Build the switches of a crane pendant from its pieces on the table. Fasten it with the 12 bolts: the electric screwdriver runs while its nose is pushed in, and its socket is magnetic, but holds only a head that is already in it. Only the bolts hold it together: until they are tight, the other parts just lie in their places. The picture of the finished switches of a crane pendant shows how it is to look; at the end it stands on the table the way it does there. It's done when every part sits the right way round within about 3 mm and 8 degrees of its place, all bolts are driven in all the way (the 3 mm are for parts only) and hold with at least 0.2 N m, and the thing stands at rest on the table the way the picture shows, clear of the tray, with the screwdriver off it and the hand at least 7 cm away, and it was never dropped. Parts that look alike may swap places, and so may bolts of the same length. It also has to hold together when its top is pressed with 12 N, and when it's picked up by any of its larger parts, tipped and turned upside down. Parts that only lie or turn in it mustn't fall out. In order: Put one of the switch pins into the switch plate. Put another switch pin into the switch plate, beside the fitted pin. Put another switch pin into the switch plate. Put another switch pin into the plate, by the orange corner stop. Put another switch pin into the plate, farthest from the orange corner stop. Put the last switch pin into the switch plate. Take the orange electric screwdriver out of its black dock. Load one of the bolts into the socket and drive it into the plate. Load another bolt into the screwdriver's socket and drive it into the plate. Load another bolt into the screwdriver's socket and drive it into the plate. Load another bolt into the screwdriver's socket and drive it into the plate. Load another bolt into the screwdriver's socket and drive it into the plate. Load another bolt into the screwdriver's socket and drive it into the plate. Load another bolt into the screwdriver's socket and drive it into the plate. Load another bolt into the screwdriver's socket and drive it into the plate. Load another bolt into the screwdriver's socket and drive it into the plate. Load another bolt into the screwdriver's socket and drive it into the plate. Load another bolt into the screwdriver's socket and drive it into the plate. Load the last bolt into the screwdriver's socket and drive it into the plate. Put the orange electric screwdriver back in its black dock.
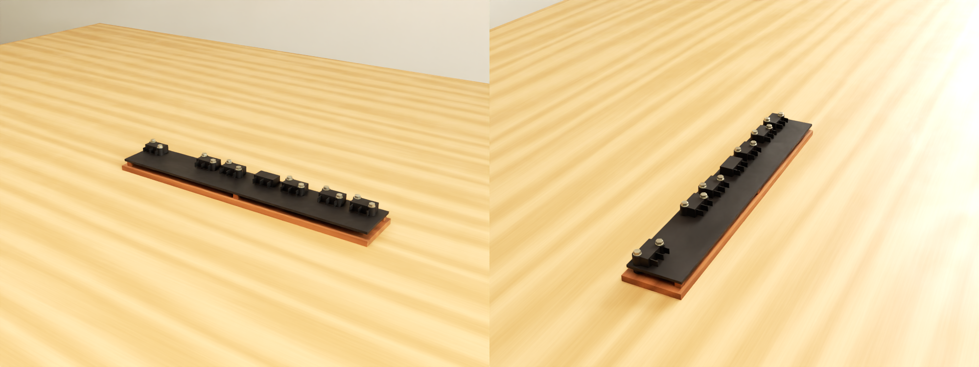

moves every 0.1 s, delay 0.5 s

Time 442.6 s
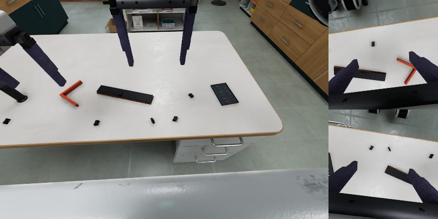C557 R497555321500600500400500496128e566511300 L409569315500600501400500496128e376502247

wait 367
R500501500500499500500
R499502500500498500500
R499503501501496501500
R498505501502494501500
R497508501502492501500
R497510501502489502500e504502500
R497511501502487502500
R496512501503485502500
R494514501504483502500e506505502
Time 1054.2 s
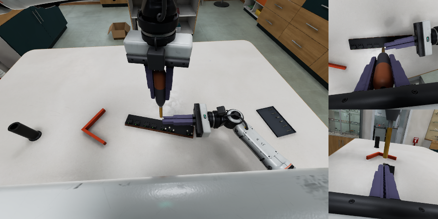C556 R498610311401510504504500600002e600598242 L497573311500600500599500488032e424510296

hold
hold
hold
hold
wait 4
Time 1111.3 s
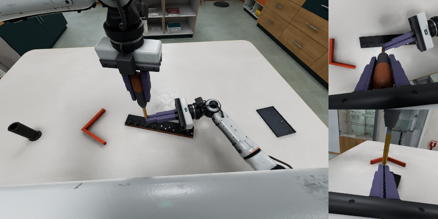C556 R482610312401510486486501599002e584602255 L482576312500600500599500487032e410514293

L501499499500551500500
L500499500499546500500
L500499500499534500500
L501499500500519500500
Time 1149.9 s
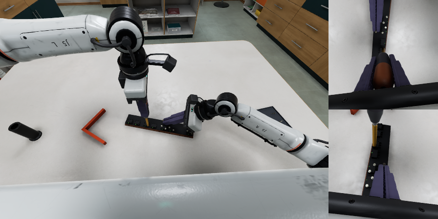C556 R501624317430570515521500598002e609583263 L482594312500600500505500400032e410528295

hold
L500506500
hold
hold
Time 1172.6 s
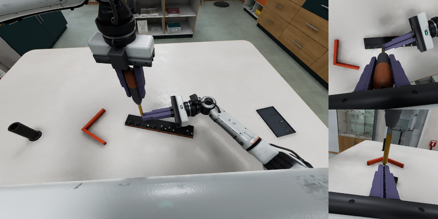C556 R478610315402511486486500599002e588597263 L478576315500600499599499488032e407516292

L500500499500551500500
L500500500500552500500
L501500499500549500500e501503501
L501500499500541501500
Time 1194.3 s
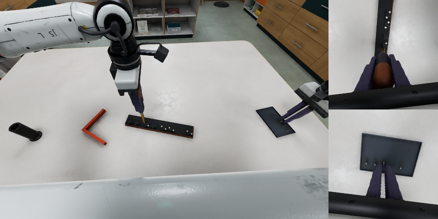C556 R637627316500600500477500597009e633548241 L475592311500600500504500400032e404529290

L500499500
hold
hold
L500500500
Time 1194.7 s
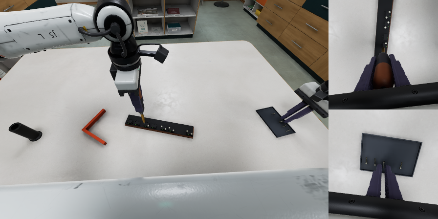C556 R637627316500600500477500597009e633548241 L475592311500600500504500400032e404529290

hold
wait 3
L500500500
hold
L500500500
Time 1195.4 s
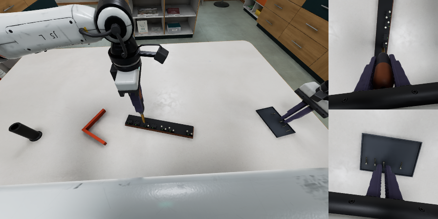C556 R637627316500600500477500597009e633548241 L475592311500600500504500400032e404529290

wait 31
R500502500
R500504500
R500506500
R500507500
R500507500
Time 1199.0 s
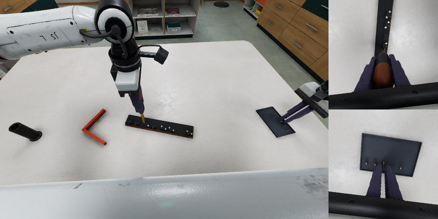C556 R637627316500600500477500597009e633548241 L475593311500600500504500400032e404529290

R500506500
R500504500
R500503500
R500502500
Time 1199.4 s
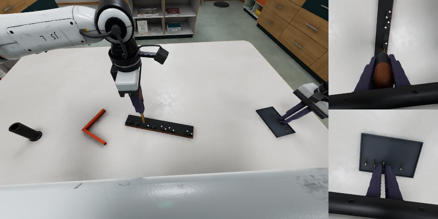C556 R637629316500600500477500597009e632548242 L475593311500600500504500400032e404529290

hold
R500501500500500500491
hold
hold
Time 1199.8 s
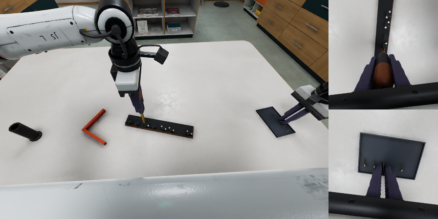C556 R637631316500600500477500597009e632549242 L475593311500600500504500400032e403529290

hold
hold
hold
hold
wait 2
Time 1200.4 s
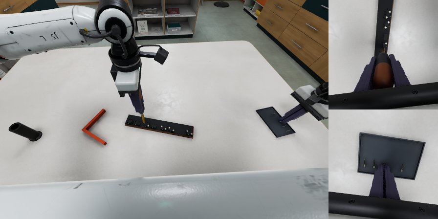C556 R637631316500600500477500597002e632549242 L475593311500600500504500400032e404529290

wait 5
R500499500
R500496500
R500489500
R498484499
R488486498501501502500
R475492498501502504500
R462497498501504506500
R454499499501505508500
R449499499501505509500
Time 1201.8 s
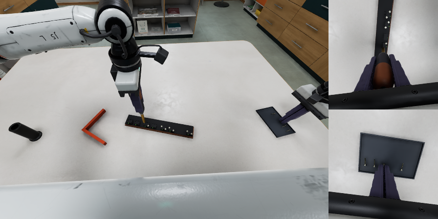C556 R637630316500600500477500597002e632549242 L475593311500600500504500400032e403529290

R447497500501505509500
R446496499501505509500
R446496498501504510500
R447497498501504510500
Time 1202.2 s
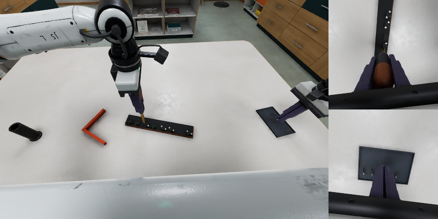C556 R627625315495600502480497598002e633545240 L475593311500600500504500400032e403529290

R447497499501505510500
R447496499500505510500
R447495499500505509500
R448496499500504509500
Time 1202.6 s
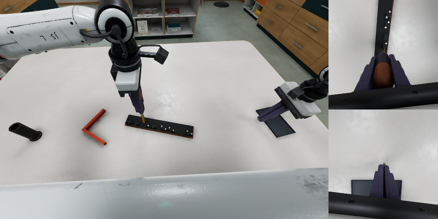C556 R604624315483598504489494599002e633546240 L475593311500600500504500400032e404529290

R448497499500504510500
R448497499500505510500
R446497498500505509500
R445496498500504509500
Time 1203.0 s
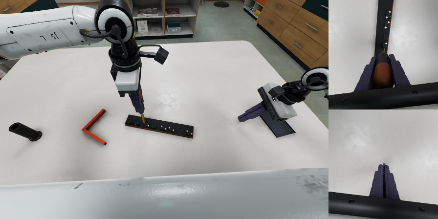C556 R580622314469595507497492600002e632550241 L475593311500600500504500400032e404529290

R446495498500504510500
R446494498500504510500
R446495497499504509500
R446496498499504509500
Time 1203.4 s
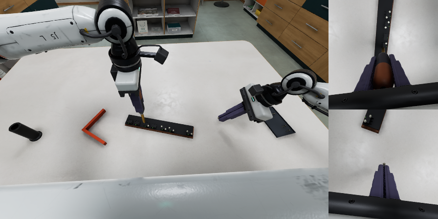C556 R557621314457590509505492600002e629558245 L475593311500600500504500400032e404529290

R446496498499504510500
R449496499499504509500
R452497499499503508500
R463503500500502506500
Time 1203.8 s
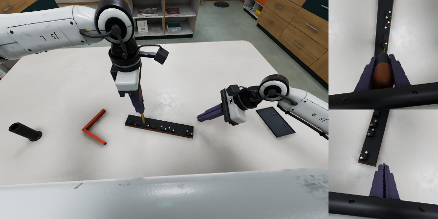C556 R533619313445583512513494599002e622569251 L475593311500600500504500400032e404529290

R474511501500502504500
R483516502
R488516502
R492515502
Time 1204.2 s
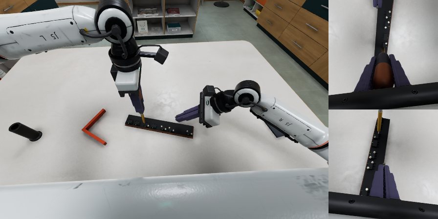C556 R509617312435575514519498598002e611580257 L475593311500600500504500400032e404529290

R495512501
R497509501
R498506501
R500507500
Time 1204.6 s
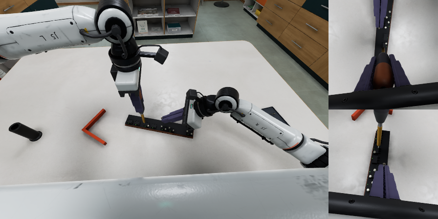C556 R496621313431571515522500598002e603587259 L475593311500600500504500400032e404529290

R501507500
hold
hold
hold
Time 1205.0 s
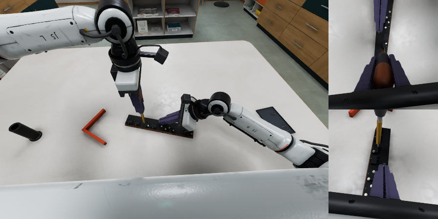C556 R493626313431570515522500598002e600590259 L475593311500600500504500400032e404529290

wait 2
L500500501
L500503501
L500505500
L500506500
L500505501
L500504501
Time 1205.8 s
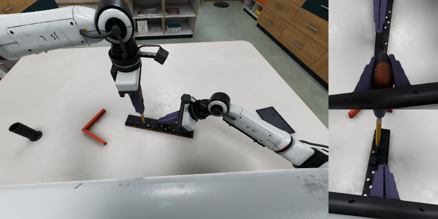C556 R493626314430570516522500598002e600590259 L475593311500600500504500400032e403529290

hold
hold
hold
hold
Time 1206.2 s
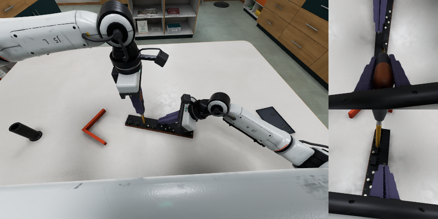C556 R493626314430570516522500598002e600590259 L475594311500600500504500400032e404530290

L500505501
hold
L500505500
L500505500
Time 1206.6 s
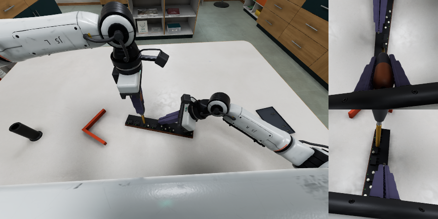C556 R493626314430570516522500598002e600590259 L475595312500600500504500400032e404530290

hold
L499506501
hold
hold
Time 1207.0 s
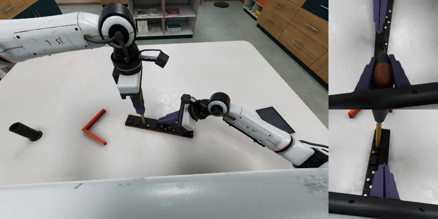C556 R493626314430570516522500598002e600590259 L475595312500600500504500400032e404531290

hold
L500506500
hold
L500506501
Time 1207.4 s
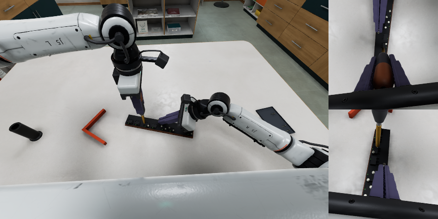C556 R493626314430570516522500598002e600590259 L475596312499600500504500400032e404531290

hold
hold
L500506500
hold
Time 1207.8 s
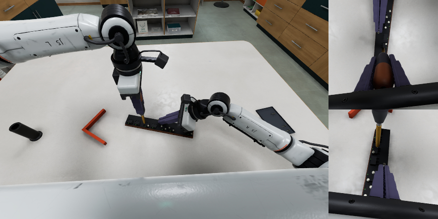C556 R493626314430570516522500598002e600590259 L475596312500600500504500400032e404531290

hold
L499506501
hold
hold
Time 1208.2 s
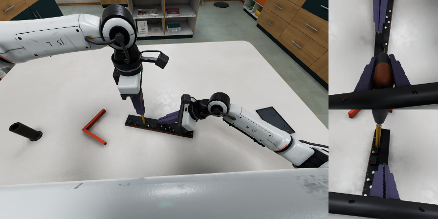C556 R493626314430570516522500598002e600590259 L475596312499600500504500400032e404531290

hold
hold
L500506500
hold
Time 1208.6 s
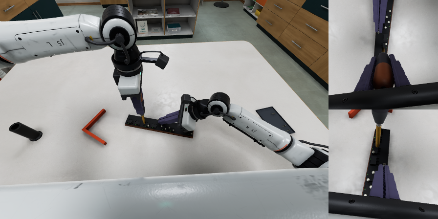C556 R493626314430570516522500598002e600590259 L475596312499600500504500400032e404531290

hold
hold
hold
hold
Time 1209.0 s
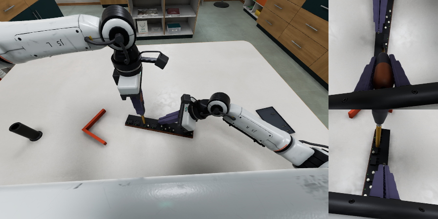C556 R493626314430570516522500598002e600590259 L475596312500600500504500400032e404531290

L500506501
hold
hold
hold
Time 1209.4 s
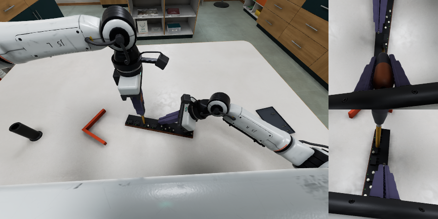C556 R493626314430570516522500598002e600590259 L475596312499600500504500400032e404531290

hold
hold
hold
L499506500
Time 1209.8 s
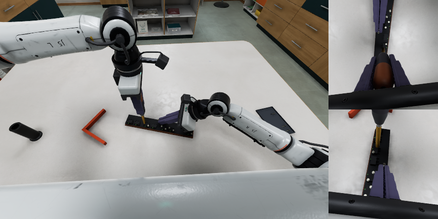C556 R493626314430570516522500598002e600590259 L475596312499600500504500400032e404531290

hold
hold
L500506501
hold
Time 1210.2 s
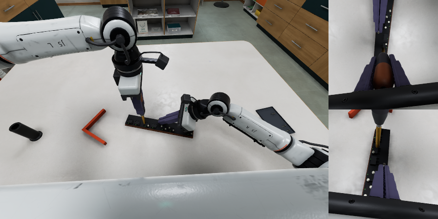C556 R493626314430570516522500598002e600590259 L475597312499600500504500400032e404531290

hold
hold
L500506500
hold
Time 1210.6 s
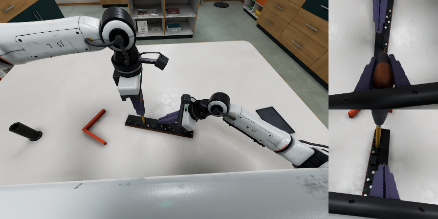C556 R493626314430570516522500598002e600590259 L475597312500600500504500400032e403531290

hold
L500506501
hold
hold
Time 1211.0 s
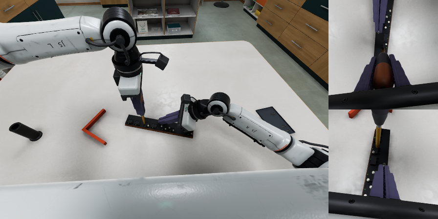C556 R493626314430570516522500598002e600590259 L475597312499600500504500400032e404531290

hold
L500506500
hold
hold
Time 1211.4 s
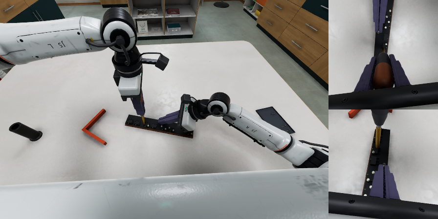C556 R493626314430570516522500598002e600590259 L475597312499600500504500400032e404532290

hold
hold
hold
hold
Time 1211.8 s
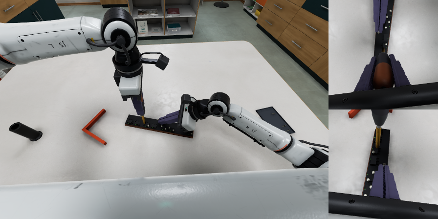C556 R493626314430570516522500598002e600590259 L475597312499600500505500400032e404532290

hold
hold
hold
hold
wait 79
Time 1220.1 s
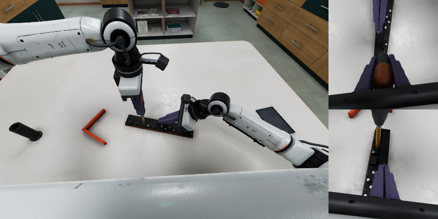C556 R493626314430570516522500598002e600590259 L475597312499600500504500400032e404532290

hold
hold
hold
hold
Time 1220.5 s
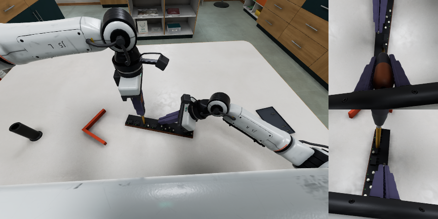C556 R493626314430570516522500598002e600590259 L475597312499600500504500400032e404532290

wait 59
L499505500
L499503500
L500498500
L500493500
L500490500
L501484500
R502506500 L500480501
R503503500 L500479501500497500500
R505498500 L498482501500487500500
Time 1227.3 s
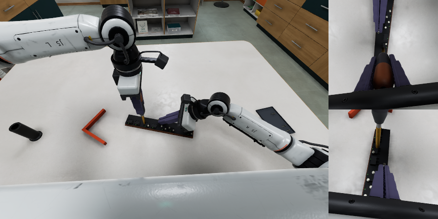C556 R493626314430570516522500598002e600590259 L475596311500600500504500400032e404531290

R505492500500499500500 L496485500500476500500
R500487501500498503500 L494486500500464500500
R494487500500496507500 L492486499500454500500
R485490498500492514500e498507496 L491486499500449500500
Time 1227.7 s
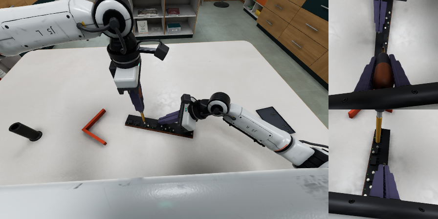C556 R493626314430570516522500598002e600590259 L475589311500600500505500400032e404528290

R478492496500489520500 L491486499500449500500
R474491497500488524500 L492487500500452501500
R473490498501489525500 L493490499500458501500
R473490498501489525500 L495494499500472500500
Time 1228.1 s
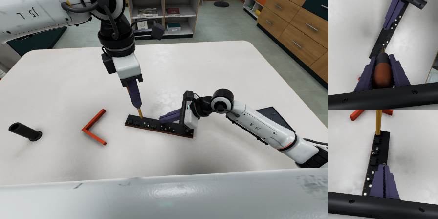C556 R494622314428568514520501598002e601588260 L473582311500600500547500412032e403524289

R474490496501490523500 L497496499500486500500
R478490496502493518500 L499498500500495500500
R483492497502496512500
R485494498501498506500
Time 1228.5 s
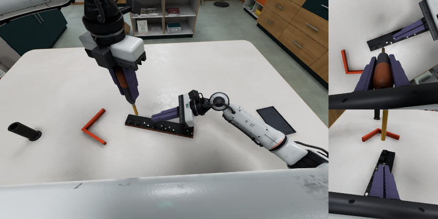C556 R488616317412547501504504600002e601590263 L473575315500600500592500460032e403518290

R487496498
R491498499
R495499499
hold
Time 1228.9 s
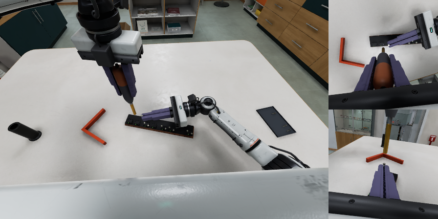C556 R477612315402515489489501599002e587598262 L471573314500600500599500487032e402516289

hold
hold
hold
hold
